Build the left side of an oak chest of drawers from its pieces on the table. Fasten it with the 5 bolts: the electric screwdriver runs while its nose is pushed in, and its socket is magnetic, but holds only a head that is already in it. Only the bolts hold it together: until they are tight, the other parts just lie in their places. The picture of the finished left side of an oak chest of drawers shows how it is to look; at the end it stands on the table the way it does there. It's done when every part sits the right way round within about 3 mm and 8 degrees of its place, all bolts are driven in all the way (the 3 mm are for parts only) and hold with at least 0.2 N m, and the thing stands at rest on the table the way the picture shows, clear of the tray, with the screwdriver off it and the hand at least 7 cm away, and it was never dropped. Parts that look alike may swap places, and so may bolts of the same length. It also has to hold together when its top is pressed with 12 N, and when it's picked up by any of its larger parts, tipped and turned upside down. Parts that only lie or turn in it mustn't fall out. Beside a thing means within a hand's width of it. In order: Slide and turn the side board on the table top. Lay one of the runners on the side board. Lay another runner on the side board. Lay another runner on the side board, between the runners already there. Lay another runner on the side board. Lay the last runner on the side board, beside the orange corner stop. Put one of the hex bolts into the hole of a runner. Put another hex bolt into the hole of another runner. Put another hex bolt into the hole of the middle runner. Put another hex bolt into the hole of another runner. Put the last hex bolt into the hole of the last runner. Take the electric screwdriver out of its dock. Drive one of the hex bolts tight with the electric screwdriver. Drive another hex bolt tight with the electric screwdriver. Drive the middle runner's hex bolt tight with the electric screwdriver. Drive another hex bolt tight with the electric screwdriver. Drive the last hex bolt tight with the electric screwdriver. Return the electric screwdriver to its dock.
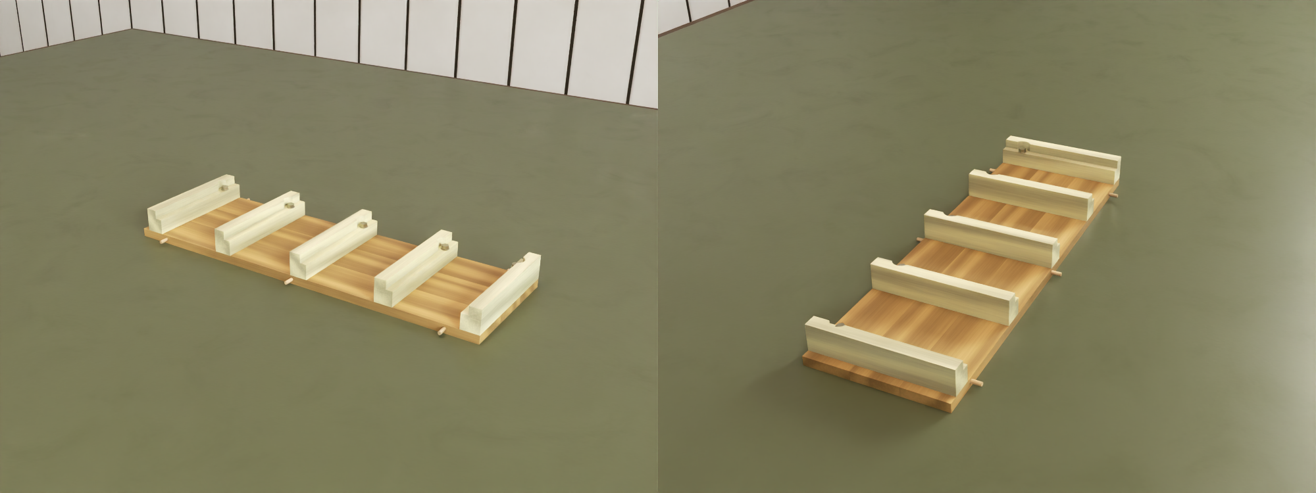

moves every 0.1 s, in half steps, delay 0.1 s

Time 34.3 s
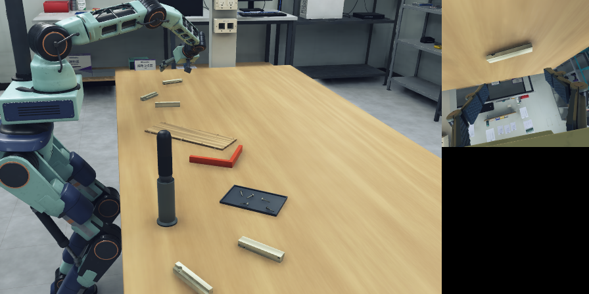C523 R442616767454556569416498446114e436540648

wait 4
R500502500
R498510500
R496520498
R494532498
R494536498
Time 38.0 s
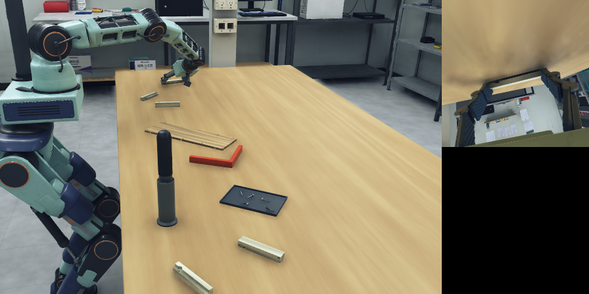C523 R442632768454556569416498446100e436552650

hold
hold
R500500500500500502490
hold
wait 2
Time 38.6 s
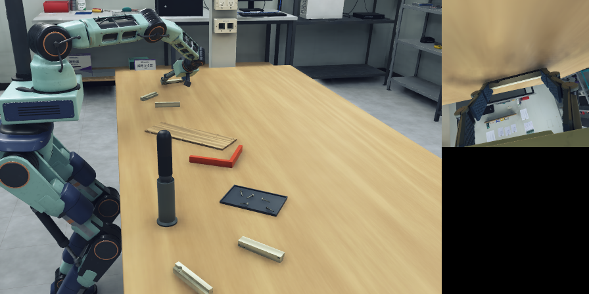C523 R442632768454556569416498446100e436553650

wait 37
R500496500
R500484498
R501466492498500498500
R504444476494498496500
R510442453488496493500
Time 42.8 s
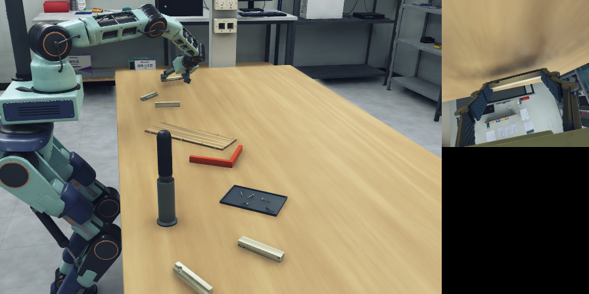C523 R442627766454557568416498446100e436549649

R516460423483492489500
R517480405479490486500
R520492395475490484500
R518498393475490484500
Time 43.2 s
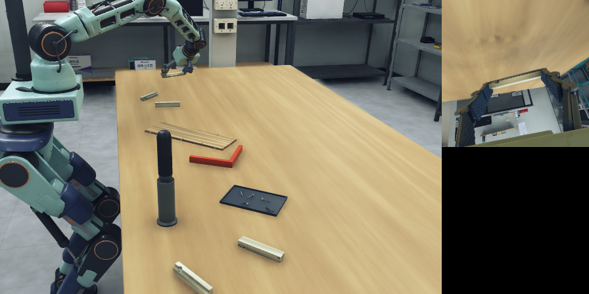C523 R445619749457569559418498442100e437529642

R518502393475488484500
R518502393475488482500
R518502395475490482500
R520500395475490480500
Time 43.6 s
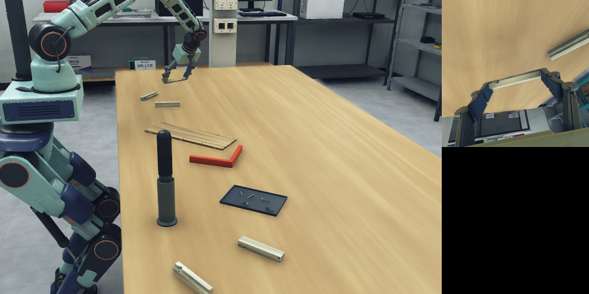C523 R449619726464583543423499437100e434514636

R520502395475488480500
R518502397475488482500
R520502395477490482500
R520500391477490480500
